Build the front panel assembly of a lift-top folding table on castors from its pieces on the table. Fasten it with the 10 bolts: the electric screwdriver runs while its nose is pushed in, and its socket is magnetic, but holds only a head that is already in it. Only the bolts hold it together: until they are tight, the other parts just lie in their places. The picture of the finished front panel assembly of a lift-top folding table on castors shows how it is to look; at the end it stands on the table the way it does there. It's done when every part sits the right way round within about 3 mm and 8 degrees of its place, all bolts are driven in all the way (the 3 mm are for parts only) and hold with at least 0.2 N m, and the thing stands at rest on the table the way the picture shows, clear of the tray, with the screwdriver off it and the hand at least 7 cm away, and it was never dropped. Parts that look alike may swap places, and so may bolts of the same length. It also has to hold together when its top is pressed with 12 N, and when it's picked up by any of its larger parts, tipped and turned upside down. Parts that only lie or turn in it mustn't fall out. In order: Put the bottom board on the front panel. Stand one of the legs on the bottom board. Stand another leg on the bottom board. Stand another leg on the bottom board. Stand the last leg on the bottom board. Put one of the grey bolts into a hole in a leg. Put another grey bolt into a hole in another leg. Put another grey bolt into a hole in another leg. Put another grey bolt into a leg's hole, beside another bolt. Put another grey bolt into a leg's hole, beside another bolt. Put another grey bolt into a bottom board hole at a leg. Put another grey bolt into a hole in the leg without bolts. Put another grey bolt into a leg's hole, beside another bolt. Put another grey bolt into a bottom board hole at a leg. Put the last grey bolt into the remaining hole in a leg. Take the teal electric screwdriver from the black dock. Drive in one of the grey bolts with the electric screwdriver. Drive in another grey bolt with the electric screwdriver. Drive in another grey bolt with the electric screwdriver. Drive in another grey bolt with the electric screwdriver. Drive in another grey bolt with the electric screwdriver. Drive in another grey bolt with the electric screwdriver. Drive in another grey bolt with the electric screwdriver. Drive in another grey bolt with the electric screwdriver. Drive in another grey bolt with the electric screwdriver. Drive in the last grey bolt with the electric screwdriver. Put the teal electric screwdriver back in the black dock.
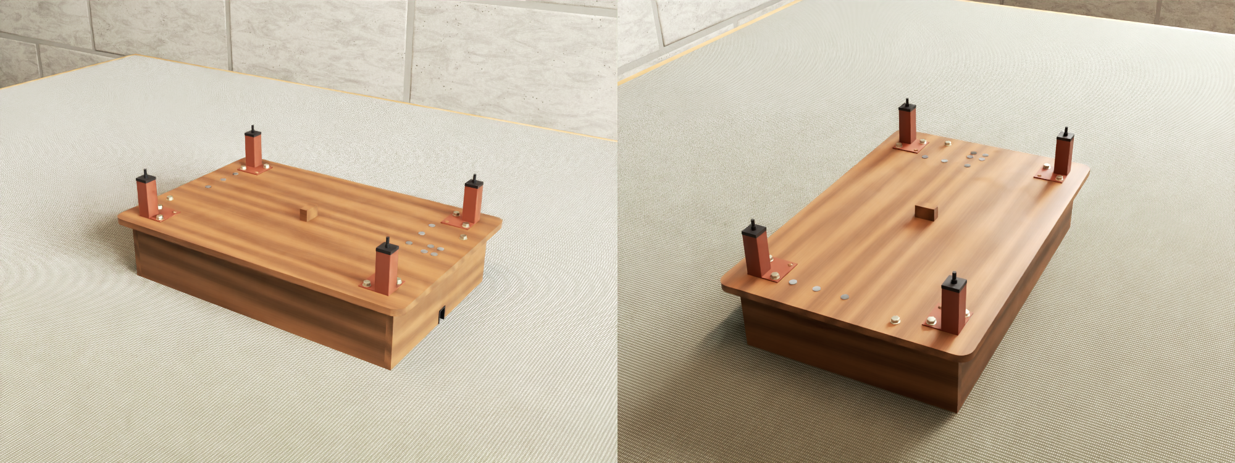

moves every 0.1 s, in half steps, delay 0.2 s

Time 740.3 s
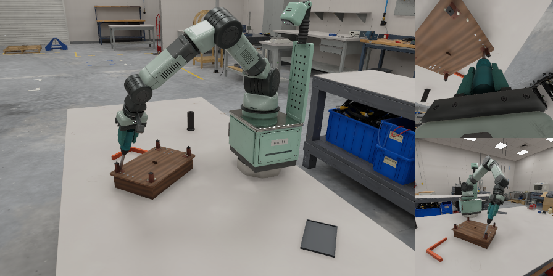C522 R428614522470590531421495439036e512515520

R500496500
R497492503499500498500
R488488512491500491500
R480486520485500485500
R479486522484500483500
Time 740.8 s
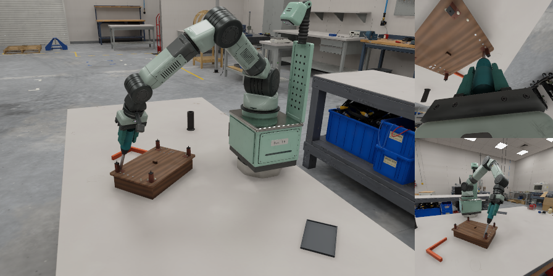C522 R427613522471591529421495438036e509514523

R479486522485500485500
R477488523485500485500
R477490523484500483500
R476492524484500483500
R476494524485500485500
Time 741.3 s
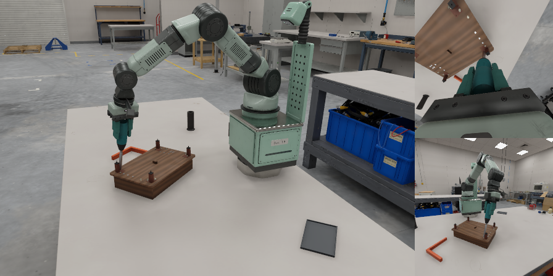C522 R422610528486598514421498439036e498512537

R477496523485500485500
R482496519488500488500
R490498511493500494500
hold
R500498500
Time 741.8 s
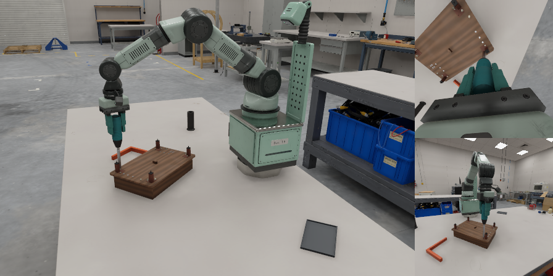C522 R416609534500600500421500439036e489516547

hold
hold
hold
R500500500
R500502500
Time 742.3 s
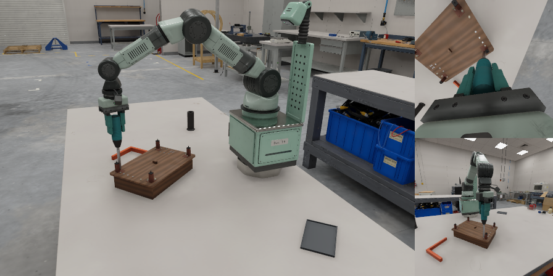C522 R416609534500600500421500439036e489516547

R498504501
R498504501
R498506501
R500508500
R500508500
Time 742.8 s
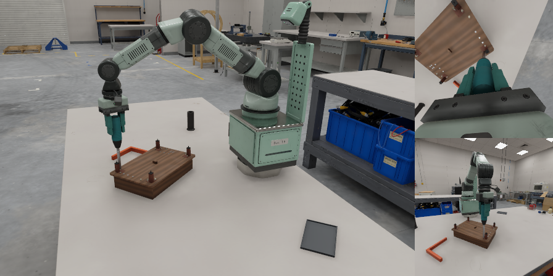C522 R416610534500600500421500439036e489516547

hold
hold
hold
hold
R500508500
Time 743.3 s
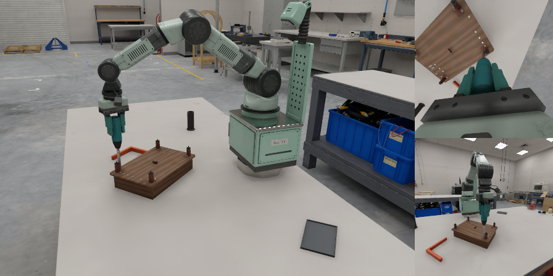C522 R416610534500600500421500439036e489517547

hold
hold
hold
hold
hold
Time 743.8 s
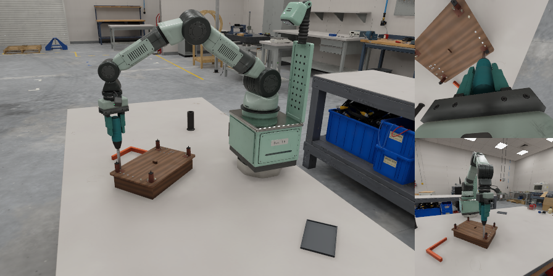C522 R416611534500600500421500439036e488517547

hold
R500508500
hold
hold
hold
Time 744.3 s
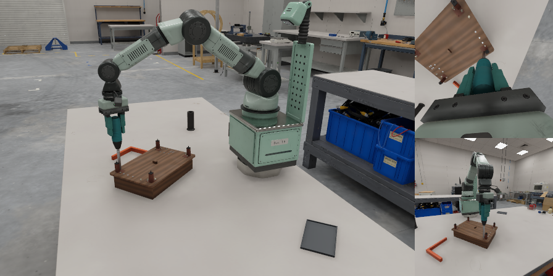C522 R416611534500600500421500439036e488517547

hold
hold
hold
R500508500
hold
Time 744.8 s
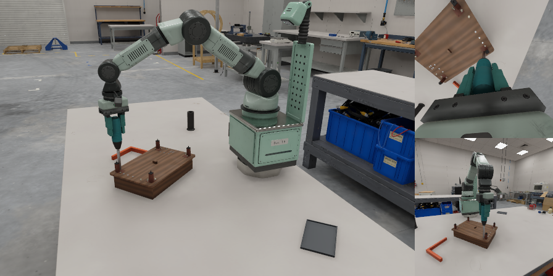C522 R416611534500600500421500439036e488517547

hold
hold
hold
hold
R500508500
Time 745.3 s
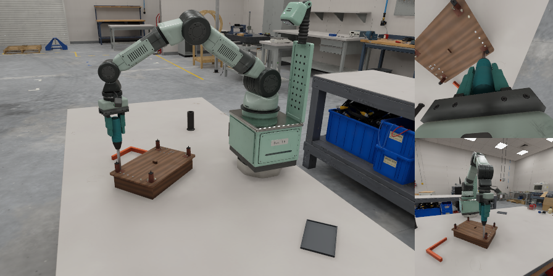C522 R416611534500600500421500439036e488517547

hold
hold
hold
hold
R500508500
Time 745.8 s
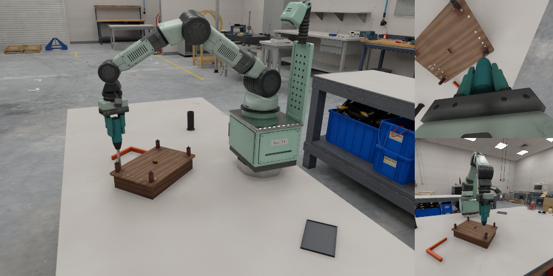C522 R416611534500600500421500439036e488517546

hold
hold
hold
hold
R500508500
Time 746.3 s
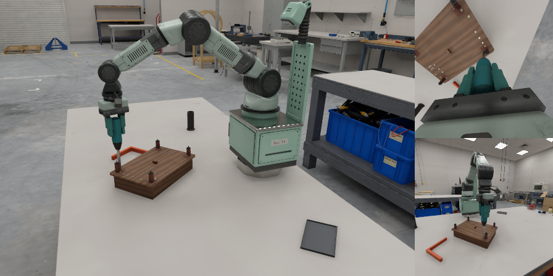C522 R416611534500600500421500439036e488517546

hold
hold
hold
R500508500
hold
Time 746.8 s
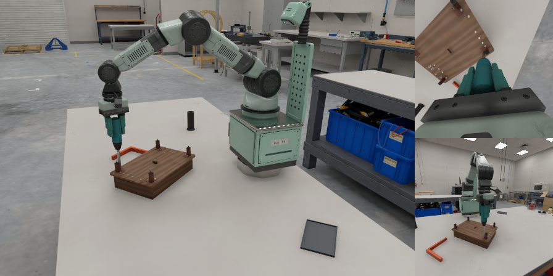C522 R416612534500600500421500439036e488517546

hold
hold
hold
hold
hold
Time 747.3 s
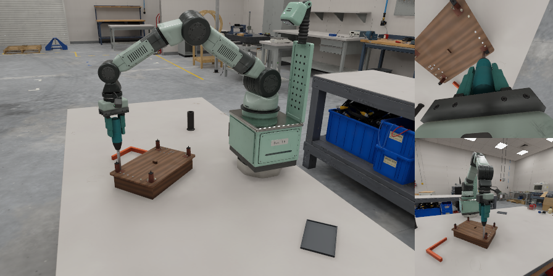C522 R416612534500600500421500439036e488517546

hold
hold
hold
hold
hold
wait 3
